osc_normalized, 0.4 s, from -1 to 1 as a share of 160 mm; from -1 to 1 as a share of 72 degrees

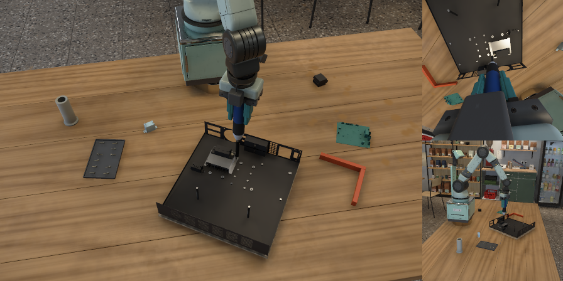R 408 -6 209, -1 0 -100, -54 -84 1, 32. Camera 1050 -164 892, -64 8 -76, 15 99 -2

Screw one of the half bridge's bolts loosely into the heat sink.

[-0.001, 0.001, -0.018, 0.000, 0.000, 0.000, 1.00]
